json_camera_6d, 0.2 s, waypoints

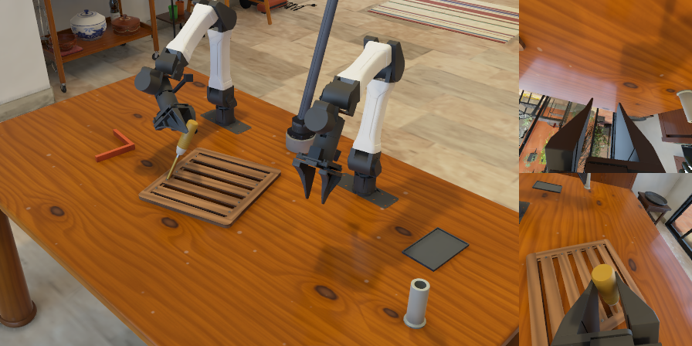R -193 -122 1792, 38 86 -33, -69 3 -72, 31. L 137 58 1546, -29 96 2, 85 27 -46, 40. Camera 1026, -2 -84 -54
{"right": {"position": [-0.193, -0.122, 1.792], "rotation": [0.614, -0.505, -0.606, -0.691, 0.026, -0.722], "gripper": 0.031}, "left": {"position": [0.137, 0.058, 1.546], "rotation": [0.444, 0.116, 0.888, 0.846, 0.272, -0.459], "gripper": 0.040}}

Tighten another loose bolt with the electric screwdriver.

{"right": {"position": [-0.194, -0.122, 1.792], "rotation": [0.614, -0.505, -0.606, -0.691, 0.026, -0.722], "gripper": 0.021}, "left": {"position": [0.137, 0.058, 1.546], "rotation": [0.444, 0.115, 0.888, 0.846, 0.272, -0.458], "gripper": 0.040}}
